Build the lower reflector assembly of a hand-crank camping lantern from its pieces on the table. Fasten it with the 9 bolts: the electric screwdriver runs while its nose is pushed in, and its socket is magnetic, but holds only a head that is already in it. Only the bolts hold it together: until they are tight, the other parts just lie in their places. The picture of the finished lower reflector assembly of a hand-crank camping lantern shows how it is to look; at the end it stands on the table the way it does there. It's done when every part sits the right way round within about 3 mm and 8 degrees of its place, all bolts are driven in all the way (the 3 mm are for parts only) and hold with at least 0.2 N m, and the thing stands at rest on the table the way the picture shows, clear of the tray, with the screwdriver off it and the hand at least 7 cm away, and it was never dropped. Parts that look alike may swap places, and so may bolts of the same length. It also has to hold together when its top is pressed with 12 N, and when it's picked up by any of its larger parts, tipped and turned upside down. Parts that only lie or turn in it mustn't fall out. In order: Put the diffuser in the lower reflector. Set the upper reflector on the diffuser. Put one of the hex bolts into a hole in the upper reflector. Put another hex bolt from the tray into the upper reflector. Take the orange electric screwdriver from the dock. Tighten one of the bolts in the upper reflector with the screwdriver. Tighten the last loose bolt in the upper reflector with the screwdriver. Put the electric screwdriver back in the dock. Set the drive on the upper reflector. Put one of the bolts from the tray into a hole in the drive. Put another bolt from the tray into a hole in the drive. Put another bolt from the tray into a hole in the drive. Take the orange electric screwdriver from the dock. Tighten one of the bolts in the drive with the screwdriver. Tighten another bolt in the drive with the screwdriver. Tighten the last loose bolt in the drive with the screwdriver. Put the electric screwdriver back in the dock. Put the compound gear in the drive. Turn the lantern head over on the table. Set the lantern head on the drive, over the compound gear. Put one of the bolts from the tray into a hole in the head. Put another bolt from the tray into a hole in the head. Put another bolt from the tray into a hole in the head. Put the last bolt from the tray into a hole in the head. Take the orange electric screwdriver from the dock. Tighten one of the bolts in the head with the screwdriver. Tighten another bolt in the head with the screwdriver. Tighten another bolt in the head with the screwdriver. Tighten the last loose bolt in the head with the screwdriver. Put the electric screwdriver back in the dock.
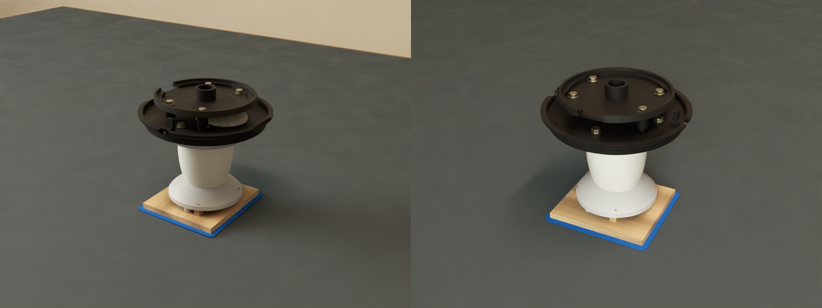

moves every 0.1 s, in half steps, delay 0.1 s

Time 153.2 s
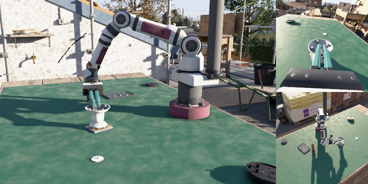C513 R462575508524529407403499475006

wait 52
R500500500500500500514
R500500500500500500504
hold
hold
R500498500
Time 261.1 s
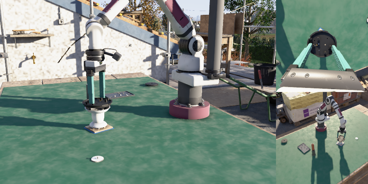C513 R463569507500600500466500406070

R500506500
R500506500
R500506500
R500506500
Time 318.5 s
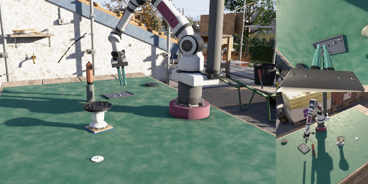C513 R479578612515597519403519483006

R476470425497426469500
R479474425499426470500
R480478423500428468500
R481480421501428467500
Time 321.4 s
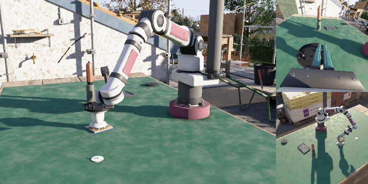C513 R470569513479532592598500522006

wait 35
R500500500503500499500
R500500500504498501500
R500502500503498499500
R500504500
R500506500
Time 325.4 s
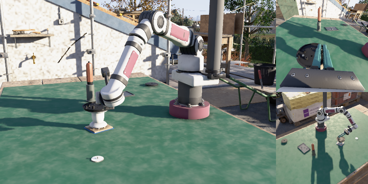C513 R470569513478530593597500523006

R500506500
R500504500
hold
hold
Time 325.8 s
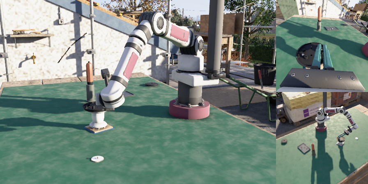C513 R470570513478530593597500523006

hold
hold
hold
hold
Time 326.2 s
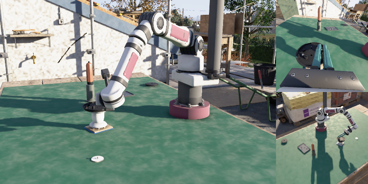C513 R470570513478530593597500523006

hold
hold
hold
hold
hold
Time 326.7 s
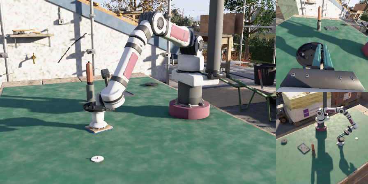C513 R470570513478530593597500523006

hold
hold
hold
hold
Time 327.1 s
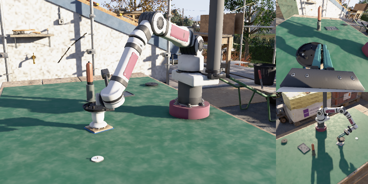C513 R470570513478530593597500523006

hold
hold
hold
hold
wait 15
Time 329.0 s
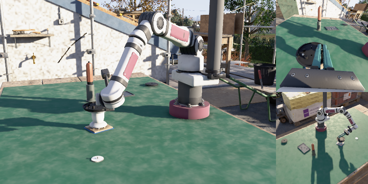C513 R470570513478530593597500523006

hold
hold
hold
hold
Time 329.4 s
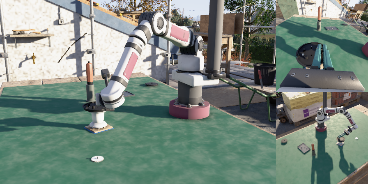C513 R470570513478530593597500523006

hold
hold
hold
hold
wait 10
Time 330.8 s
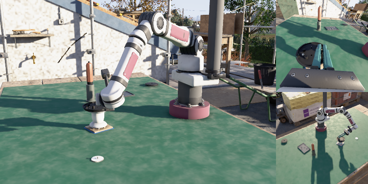C513 R470570513478530593597500523006

hold
hold
hold
hold
hold
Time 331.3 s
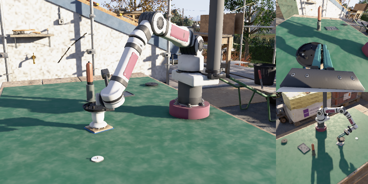C513 R470570513478530593597500523006

hold
hold
hold
hold
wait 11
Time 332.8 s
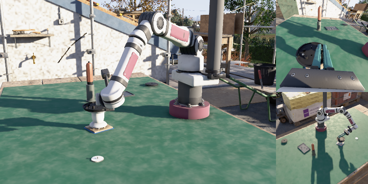C513 R470570513478530593597500523006

hold
hold
hold
hold
